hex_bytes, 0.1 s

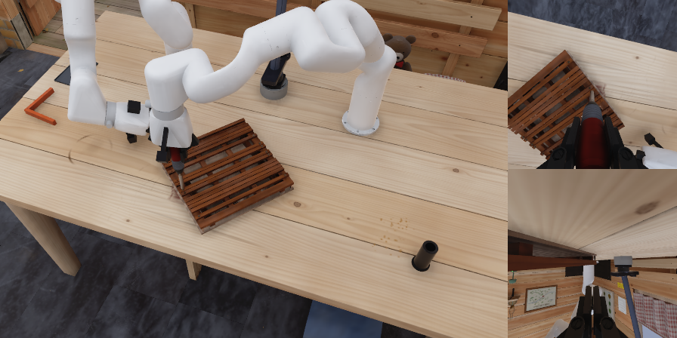R -297 1035 1017, 91 37 16, -16 -1 99, 2. L -214 911 783, -2 100 -3, -99 -2 12, 32. Camera 1122, -1 78 62, 100 1 0

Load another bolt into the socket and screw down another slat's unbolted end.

800800800800800800FFF7F080A7BF8018007F2FFF
